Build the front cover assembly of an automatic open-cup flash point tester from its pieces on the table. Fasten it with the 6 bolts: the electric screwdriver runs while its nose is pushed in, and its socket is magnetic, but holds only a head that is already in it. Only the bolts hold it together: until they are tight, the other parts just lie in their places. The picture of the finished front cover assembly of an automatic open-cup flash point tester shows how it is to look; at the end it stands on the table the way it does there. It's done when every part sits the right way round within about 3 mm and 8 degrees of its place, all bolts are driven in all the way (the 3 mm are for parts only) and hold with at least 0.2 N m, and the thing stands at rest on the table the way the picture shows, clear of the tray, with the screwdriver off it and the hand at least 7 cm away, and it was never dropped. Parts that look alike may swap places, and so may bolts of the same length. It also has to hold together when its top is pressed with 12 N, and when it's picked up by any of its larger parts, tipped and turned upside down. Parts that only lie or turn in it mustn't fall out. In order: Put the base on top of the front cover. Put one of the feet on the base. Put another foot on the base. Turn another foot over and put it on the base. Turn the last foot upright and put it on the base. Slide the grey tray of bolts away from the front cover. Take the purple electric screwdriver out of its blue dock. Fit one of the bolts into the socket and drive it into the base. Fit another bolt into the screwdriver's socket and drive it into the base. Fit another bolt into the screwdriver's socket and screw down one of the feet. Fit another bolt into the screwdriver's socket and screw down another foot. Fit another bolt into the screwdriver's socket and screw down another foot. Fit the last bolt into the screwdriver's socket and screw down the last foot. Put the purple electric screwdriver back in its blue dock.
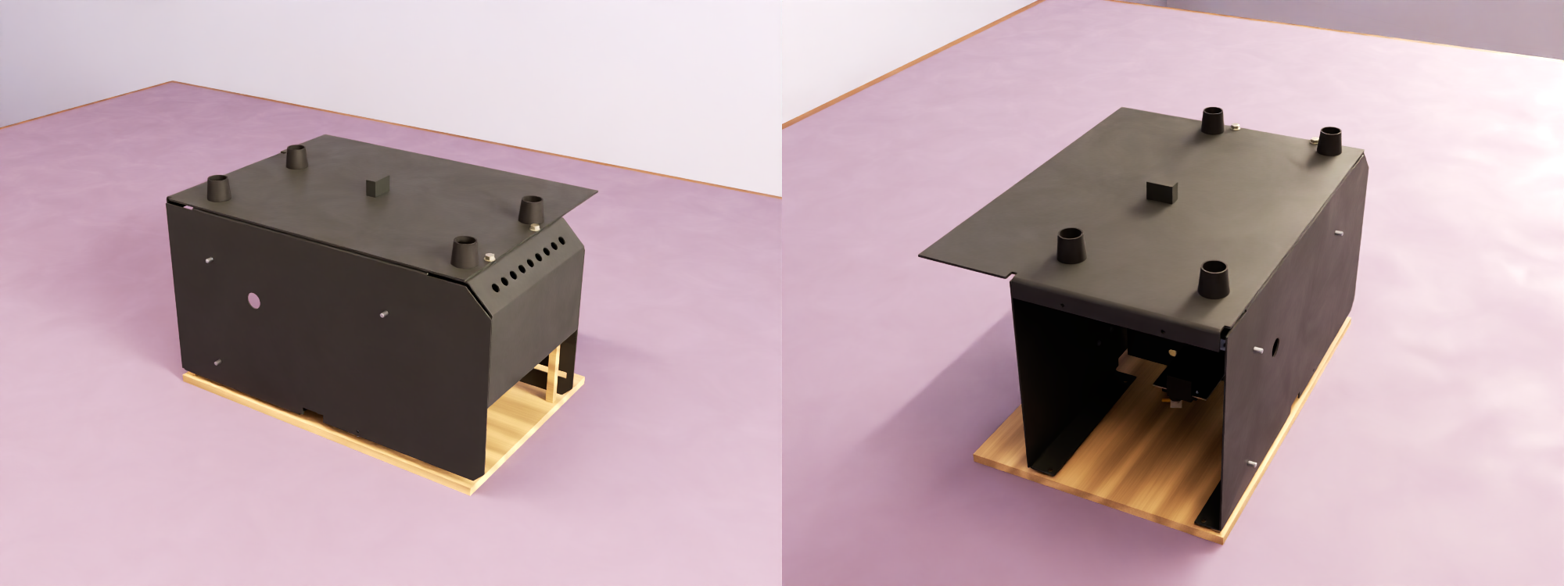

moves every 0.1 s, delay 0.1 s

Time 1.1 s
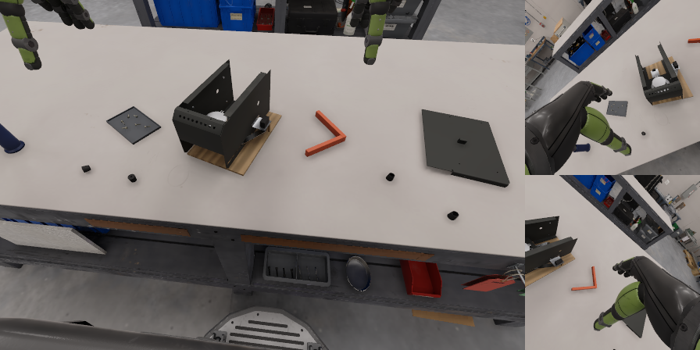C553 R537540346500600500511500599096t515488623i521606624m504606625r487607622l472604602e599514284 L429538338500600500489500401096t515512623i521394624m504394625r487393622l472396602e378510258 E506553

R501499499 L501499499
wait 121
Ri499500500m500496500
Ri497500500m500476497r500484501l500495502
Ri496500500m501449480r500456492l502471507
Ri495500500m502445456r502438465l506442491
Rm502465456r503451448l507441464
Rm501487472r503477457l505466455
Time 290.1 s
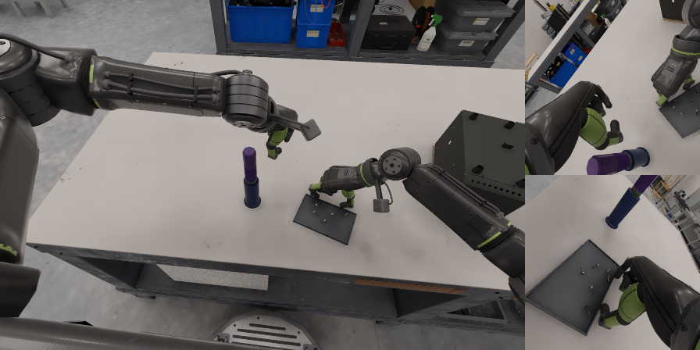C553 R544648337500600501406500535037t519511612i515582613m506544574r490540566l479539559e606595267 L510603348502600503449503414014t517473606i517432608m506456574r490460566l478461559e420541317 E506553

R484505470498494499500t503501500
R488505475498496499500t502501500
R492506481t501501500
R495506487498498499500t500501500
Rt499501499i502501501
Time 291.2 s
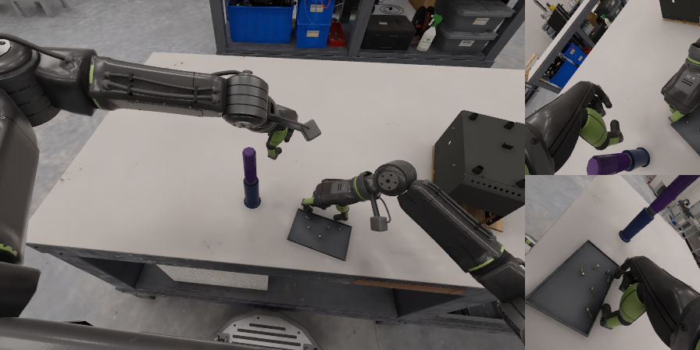C553 R539648328499600500404499530037t516511612i515582613m506544574r490540566l479539559e603603260 L510603348502600503449503414014t517473606i517432608m506456574r490460566l478461559e420541317 E506553

R498483494t501512494i502488494
R498478492i501489495
R497474489t501509498i500492498
R495472486t501508500i501489500
R495475487t501507500i500495500
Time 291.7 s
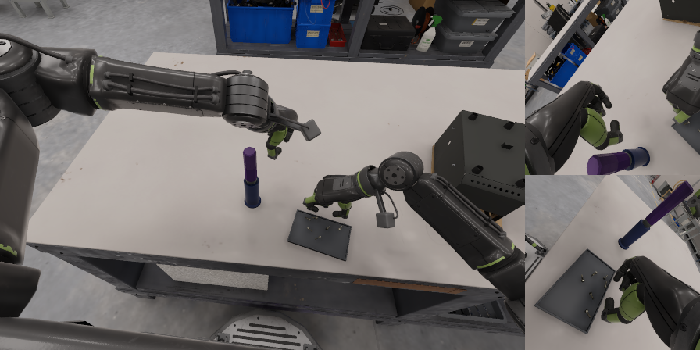C553 R538639325501600499404501528019t517523607i517571608m506544574r490540566l479539559e606600261 L510603348502600503449503414014t517473606i517432608m506456574r490460566l478461559e420541317 E506553

R497482490i501495500
R498490494t500499499i500499499
Ri501495499m500500498r500500498l500500499
Rt500500499i501494498m500500497r500500497l501500497
Rt500502499i501494498m500500497
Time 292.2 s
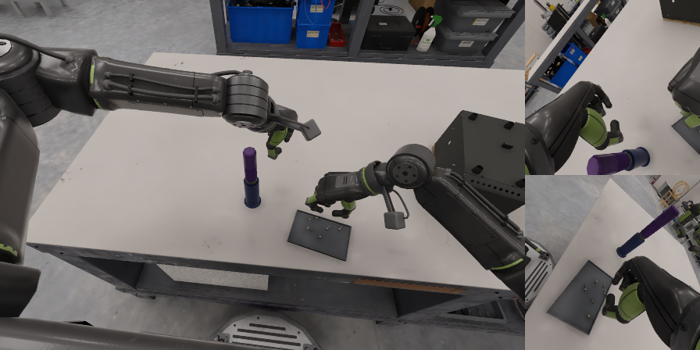C553 R537631320501600499404501528010t517528606i518562607m506544573r490540565l478539559e608598261 L510603348502600503449503414014t517473606i517432608m506456574r490460566l478461559e420541317 E506553

Rt500503499m500500497r500500497l501501497
Rt500503499m500500497r500500497l501501497
Rm500500497
Rt500502501i499505502m500500502r500500502l500499504
Rm500501503l500499505
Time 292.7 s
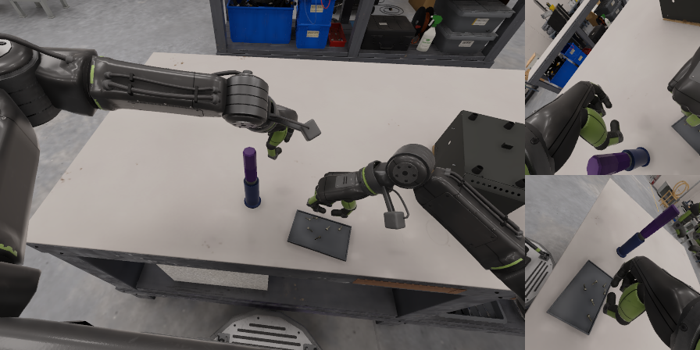C553 R537631320501600499404501528004t517532605i519557606m507544569r490540561l479540554e608598261 L510603348502600503449503414014t517473606i517432608m506456574r490460566l478461559e420541317 E506553

Rt500500501i499504502
Rm500500502r500500502
Rr500500502l500500501
Rr500500502
Rm500500501
hold
Rm500499501
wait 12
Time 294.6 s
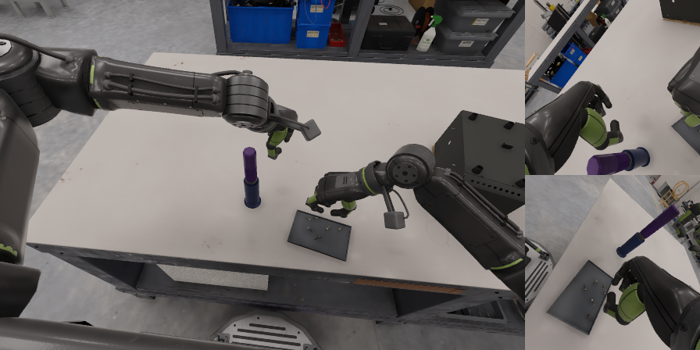C553 R537631320501600499404501528005t517532606i518562608m507543574r490540566l479539560e608598261 L510603348502600503449503414014t517473606i517432608m506456574r490460566l478461559e420541317 E506553

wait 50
R498499500501500499500 L498497499
R494496500504500498500 L495488499
R488494499508500496500 L490478499
R482493499512501493500 L482469498
R478493499514501491500 L474466497500501500500
R477491499515500490500 L464473497
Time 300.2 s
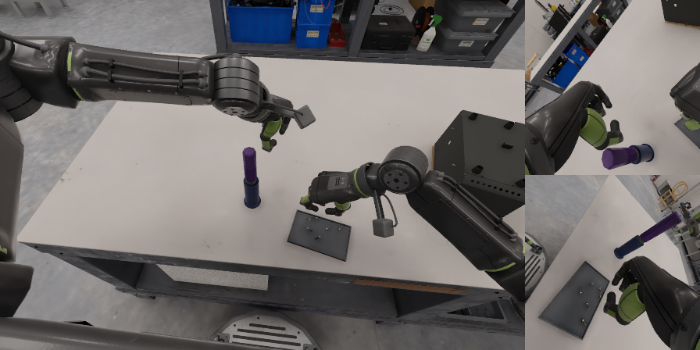C553 R532629321509599513404505529005t517532606i518562608m507543574r490540566l479539560e604600263 L504593348502600503449504414014t517473606i517432608m506456574r490460566l478461559e412536313 E506553

R476491500515500490500 L458484497500502500500e461494478
R476492501515501491500 L455492496
R476493501515501491500 L454496495500502500500
R477492501515500490500 L454498495500503500500
R478492500515500490500 L454500496
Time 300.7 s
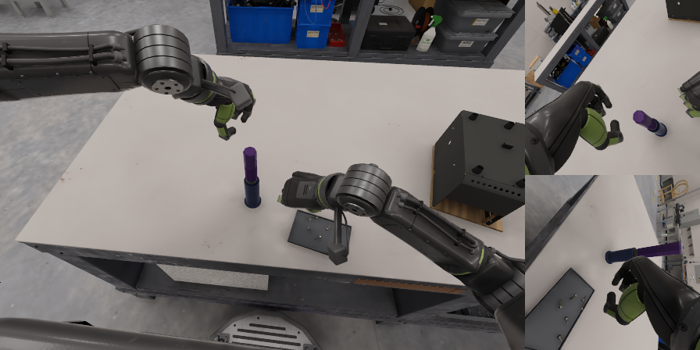C553 R521625323525590537406513532005t517532606i518562608m507543574r490540566l479539560e596604270 L483587346502600504446504416014t517473606i517432608m506456574r490460566l478461559e395535302 E506553

R478493499516501491500 L454501497499502500500
R477493500516501491500 L455501496e471507466
R477493500515500491500 L456501496500502500500
R478493501515500491500 L458500497
R479494501515501490500 L467501497500501501500
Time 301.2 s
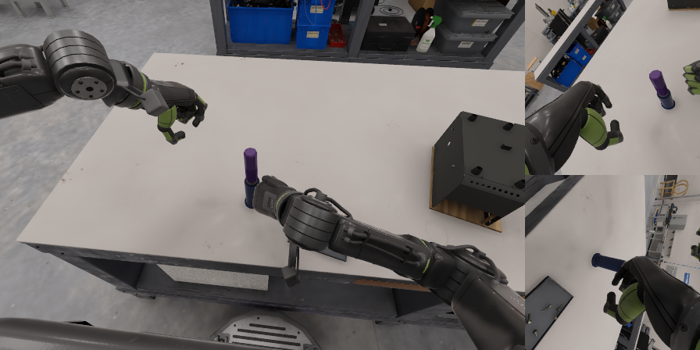C553 R508621325541567562410520538005t517532606i518562608m507543574r490540566l479539560e578608278 L456589345503600503442504418014t517473606i517432608m506456574r490460566l478461559e375543280 E506553

R478494501515501490500 L479499497
R478494501515500491500 L491499498
R479493501516500491500
R479493501516500491500 L502499499500500500500
R479493501515500491500e472497511
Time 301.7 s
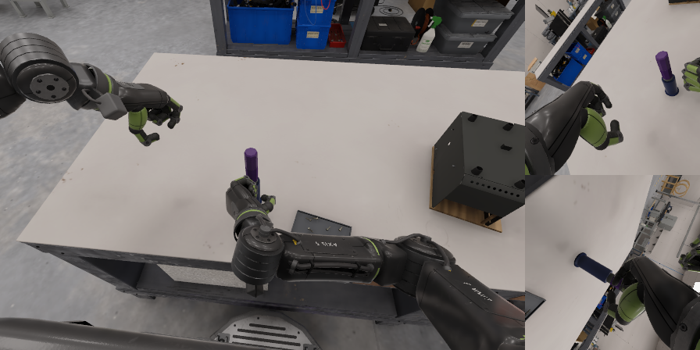C553 R496616327552538577414523546005t517532606i518562608m507543574r490540566l479539560e563608283 L448589344502600503442504419014t517473606i517432608m506456574r490460566l478461559e373544275 E506553

R478494501514501491500
R479495501514501491500
R484495501512500493500 L501498499
R491497500508500495500e488502498
R496498500
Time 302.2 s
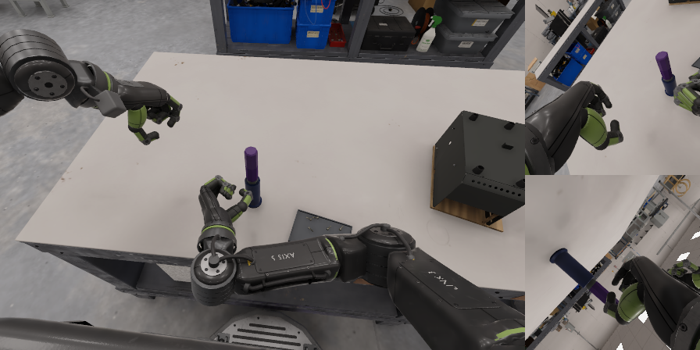C553 R485612328556509582419524553005t517532606i518562608m507543574r490540566l479539560e551606286 L448588344502600504442504419014t517473606i517432608m506456574r490460566l478461559e374544276 E506553

hold
hold
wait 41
Rt500499502i500502503m499500501
Rt501493510i498511512m499501512r500499504l500500501
Rt500478517i498526517m498516536r499500525l502496514
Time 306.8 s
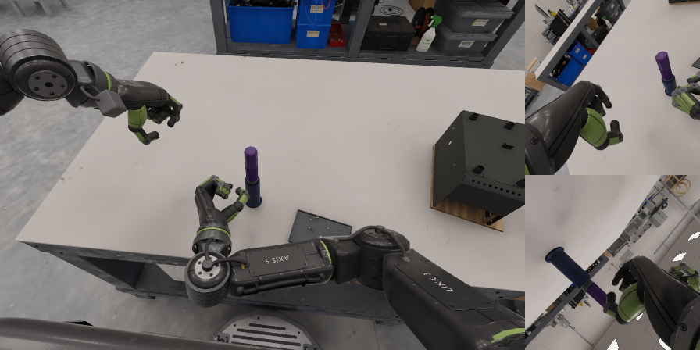C553 R485612328556508582419524553006t517532607i518563610m506543575r490540566l479539560e550606285 L448588344502600503442504419014t517473606i517432608m506456574r490460566l478461559e373544276 E506553

Rt500466516i501537512m498547548r497531552l499512540
Rt498464507i502529504m498559537r494560550l493543546
Rt499479502i502515500m500547516r499559529l491564528
Rt498489499i503503500l494551505
Rt499496499i503502500m500508499r502514498l499526495
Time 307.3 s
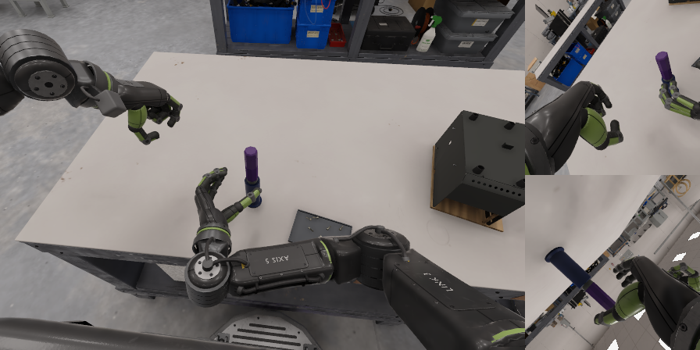C553 R485612328557508582419525553096t516491624i518603625m504601626r487595623l472586609e550606285 L448588344502600503442504419014t517473606i517432608m506456574r490460566l478461559e373544276 E506553

Rt499497499i503503499r500509499l501509496
Ri501503499
Rm500501500l500504498
Rl500502499
hold
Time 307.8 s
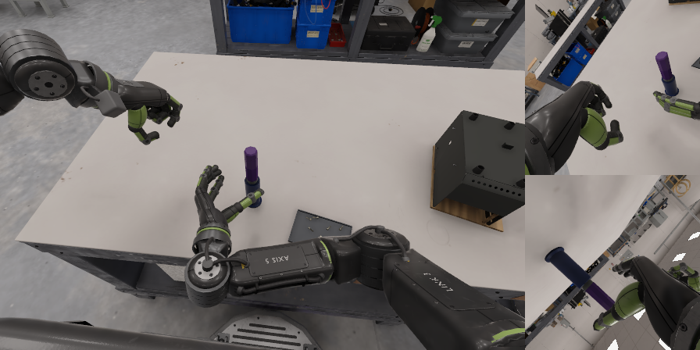C553 R485612328556508582419524553096t515487623i521603625m504606625r487607622l472604602e550606285 L448588344502600503442504419014t517473606i517432608m506456574r490460566l478461559e373544276 E506553

Rl500501500
R503499501
R508501507e509506494
R513502513501499501500e515508492
R516502516
R516500518
R515500519
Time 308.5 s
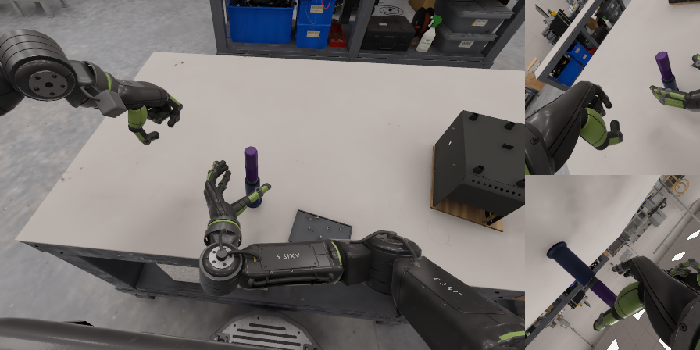C553 R489613333556508583418524553096t515488623i521603625m504606625r487607622l473603603e556608284 L448588344502600503442504419014t517473606i517432608m506456574r490460566l478461559e373544276 E506553

R514501518
R512501515
R510500513
R509500511
R509500510
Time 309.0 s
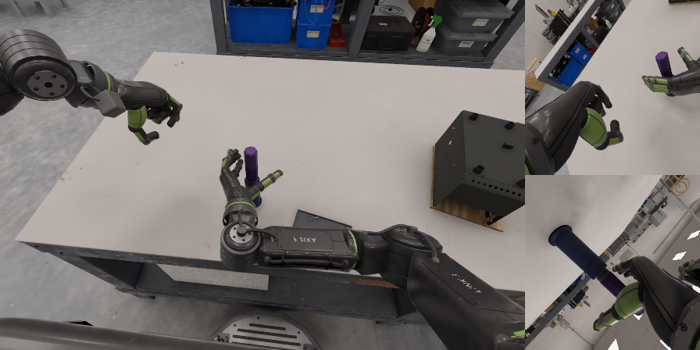C553 R496613344556507583418523553096t515488623i521603625m504606625r487607622l473603603e564606285 L448588344502600503442504419014t517473606i517432608m506456574r490460566l478461559e373544275 E506553

R509500509
R507500509
R507500510
R508499510
R508499509
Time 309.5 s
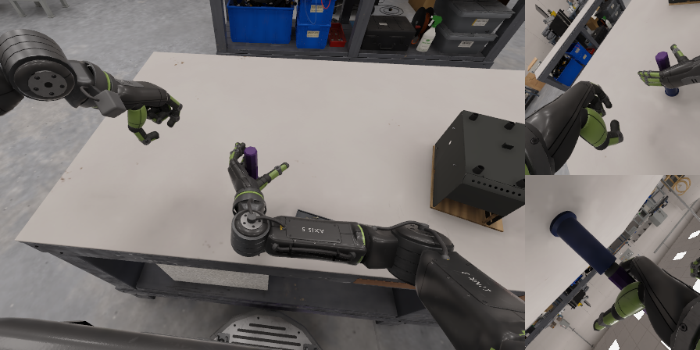C553 R500614349556507583418524553096t515488623i521603625m504606625r487607622l473603603e567605286 L448588344502600503442504419014t517473606i517432608m506456574r490460566l478461559e373544275 E506553

R506499507
hold
hold
hold
hold
hold
